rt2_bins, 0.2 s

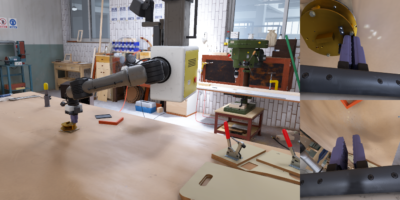R 489 -324 265, -7 60 -80, -34 -77 -54, 14. L 629 93 59, 0 0 -100, -33 -95 0, 2. Base. Camera -440 1363 557, 39 -90 -22, -92 -40 1

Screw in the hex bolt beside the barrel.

0 128 128 128 128 128 128 218 128 128 128 128 129 124 229 128 128 128
